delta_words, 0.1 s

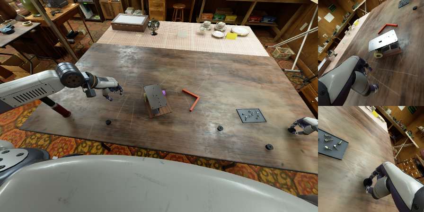R 762 595 226, 0 100 0, 32 0 95, 10, tips 15 30 124, 15 66 125, 6 45 63, -10 43 56, -22 42 51. L -232 467 367, 0 100 0, -74 0 -67, 28, tips 15 -17 124, 15 -76 125, 6 -43 74, -10 -40 66, -21 -39 60. Base. Head 8 57. Camera 620, 0 84 54, 100 0 0

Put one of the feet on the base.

R left 8 up 17 away 1 tipaway 0 close 10t501514496i503486496m500500500r500499501l501499500 L right 0 close 1t500500500i500500500m500500500r500500500l501501500 B500500500
